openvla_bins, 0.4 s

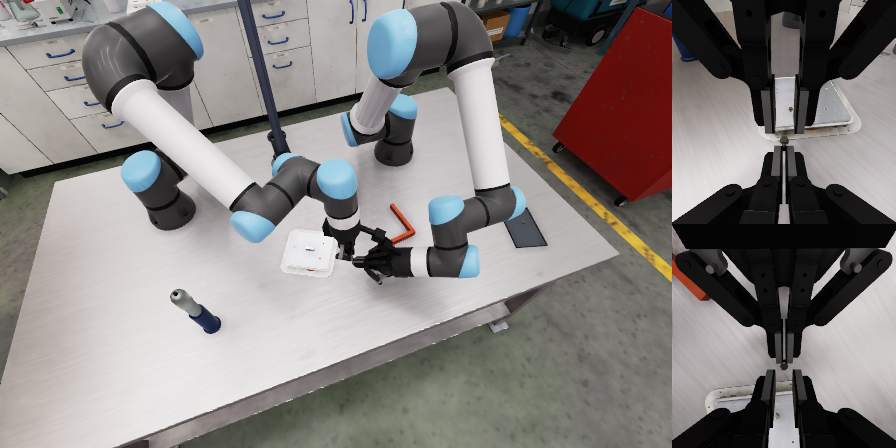R 36 74 820, 12 60 79, -28 78 -55, 14. L 70 105 847, -86 7 51, 27 -79 55, 2. Camera 829, -4 -58 -81

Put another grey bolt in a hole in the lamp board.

128 130 130 128 128 128 42 128 128 128 128 128 128 2
